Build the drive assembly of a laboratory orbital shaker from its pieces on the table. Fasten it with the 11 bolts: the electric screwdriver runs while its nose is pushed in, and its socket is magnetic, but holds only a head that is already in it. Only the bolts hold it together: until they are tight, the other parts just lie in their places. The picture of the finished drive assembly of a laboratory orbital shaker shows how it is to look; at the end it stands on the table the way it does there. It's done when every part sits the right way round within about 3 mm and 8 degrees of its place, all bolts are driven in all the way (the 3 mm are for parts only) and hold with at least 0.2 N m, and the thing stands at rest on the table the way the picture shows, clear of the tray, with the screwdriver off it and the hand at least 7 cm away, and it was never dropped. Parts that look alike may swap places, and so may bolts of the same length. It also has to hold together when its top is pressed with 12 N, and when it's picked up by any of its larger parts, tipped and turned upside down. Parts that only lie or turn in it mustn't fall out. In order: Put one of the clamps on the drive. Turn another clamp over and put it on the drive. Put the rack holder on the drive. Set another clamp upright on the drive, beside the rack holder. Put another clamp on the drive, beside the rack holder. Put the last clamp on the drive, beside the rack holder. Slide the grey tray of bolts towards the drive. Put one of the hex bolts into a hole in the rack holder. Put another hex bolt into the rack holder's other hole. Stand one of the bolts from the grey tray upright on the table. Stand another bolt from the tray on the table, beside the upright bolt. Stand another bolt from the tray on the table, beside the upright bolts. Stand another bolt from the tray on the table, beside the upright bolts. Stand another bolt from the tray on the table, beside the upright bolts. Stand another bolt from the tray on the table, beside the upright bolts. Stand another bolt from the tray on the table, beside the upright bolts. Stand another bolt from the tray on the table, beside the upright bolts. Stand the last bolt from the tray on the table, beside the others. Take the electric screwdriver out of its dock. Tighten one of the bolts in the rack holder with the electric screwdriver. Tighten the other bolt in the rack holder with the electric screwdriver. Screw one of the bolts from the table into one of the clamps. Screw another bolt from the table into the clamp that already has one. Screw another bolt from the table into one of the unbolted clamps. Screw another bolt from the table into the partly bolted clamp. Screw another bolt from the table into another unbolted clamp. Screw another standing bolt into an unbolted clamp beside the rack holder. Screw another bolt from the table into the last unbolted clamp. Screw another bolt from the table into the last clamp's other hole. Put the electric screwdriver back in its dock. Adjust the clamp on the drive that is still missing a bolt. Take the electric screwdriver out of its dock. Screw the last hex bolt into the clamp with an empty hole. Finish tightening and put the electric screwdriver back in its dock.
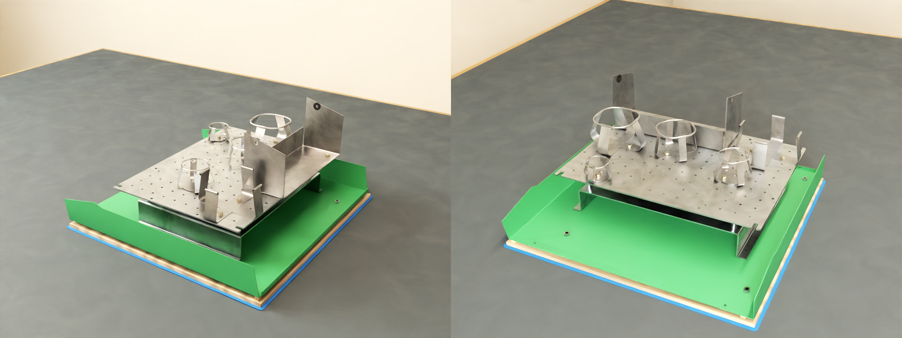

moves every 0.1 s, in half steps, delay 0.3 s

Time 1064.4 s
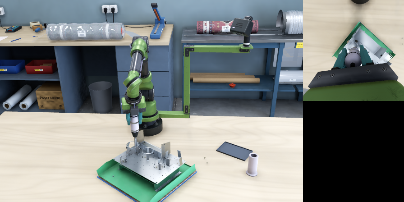C526 R476678556496595532599500513038e484607613

hold
R500502500
R500504500
R500504500
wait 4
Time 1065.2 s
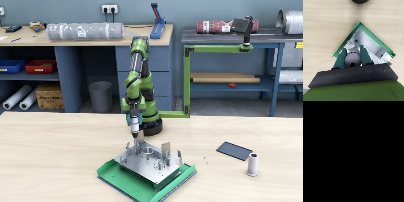C526 R475679556496595532599500513038e484607613

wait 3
R500500500
R500504500
R500504500
R500502500
hold
hold
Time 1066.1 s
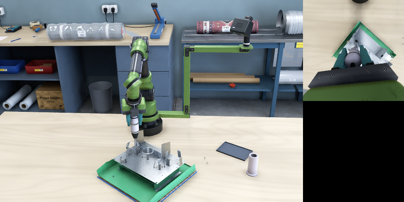C526 R476680556496595532599500513038e484607613

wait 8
R500502500
R500506500
R500508500
R500508500
hold
hold
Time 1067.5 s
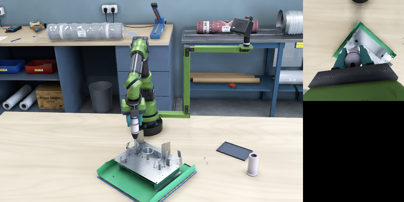C526 R475680556496595532599500513038e484607613

R500506500
hold
hold
R500506500
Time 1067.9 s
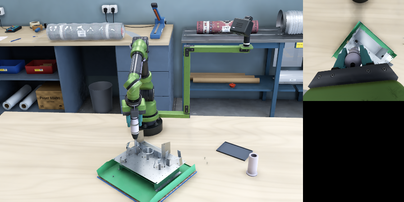C526 R476681556495595532599500513038e484607613

hold
R500506500
hold
R500506500
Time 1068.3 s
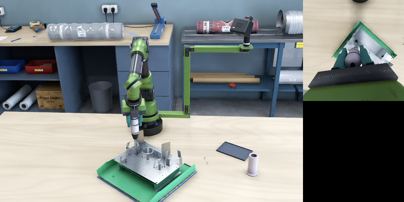C526 R476681556495595532599500513038e484607613

hold
R500506500
hold
R500506500
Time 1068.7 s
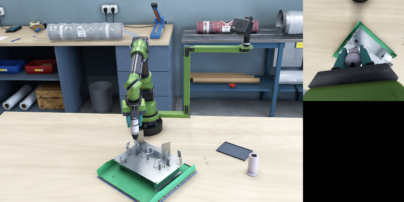C526 R476681556495595532599500513038e484607613

hold
R500506500
hold
R500506500
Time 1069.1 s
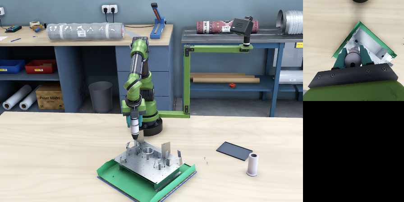C526 R476681556495595532599500513038e484607613

hold
R500506500
hold
hold
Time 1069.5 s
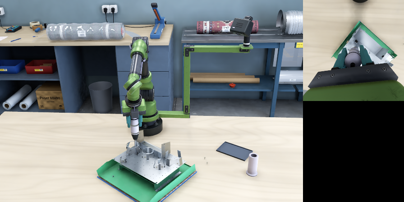C526 R476681556495595532599500513038e484607613

hold
hold
hold
hold
